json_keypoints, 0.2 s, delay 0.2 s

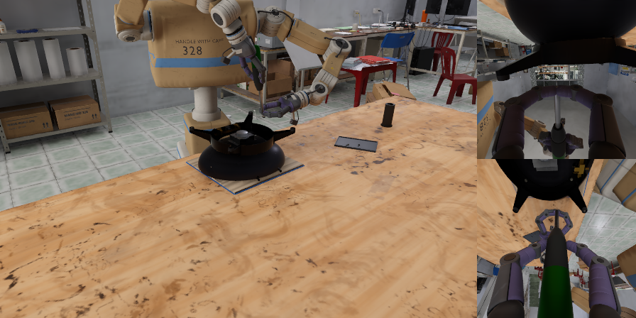R 369 103 270, -12 48 -87, -95 -30 -3, 26, tips 0 -22 146, 0 21 146. L 367 122 145, 17 -97 -17, 98 17 0, 0, tips 0 7 130, 0 -6 131. Base. Camera 1479 -299 542, -86 26 -43, 29 96 0
{"right": {"points": [384.0, 46.0, 374.7, 391.5, 110.4, 271.0, 347.3, 96.5, 269.6], "thumb": [0.0, -21.8, 145.6], "index": [0.0, 21.2, 145.8]}, "left": {"points": [346.8, 238.3, 165.8, 377.1, 123.6, 145.0, 357.4, 120.2, 144.9], "thumb": [0.0, 7.0, 129.9], "index": [0.0, -5.8, 130.7]}, "base": [0.0, 0.0, 0.000]}

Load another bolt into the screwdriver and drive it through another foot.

{"right": {"points": [386.0, 47.4, 374.4, 384.3, 109.6, 270.5, 354.6, 98.6, 269.3], "thumb": [0.0, 6.1, 132.7], "index": [0.0, -17.5, 124.1]}, "left": {"points": [346.4, 238.0, 165.7, 376.6, 123.3, 144.8, 356.9, 119.9, 144.7], "thumb": [0.0, 0.4, 125.6], "index": [0.0, 5.2, 122.7]}}
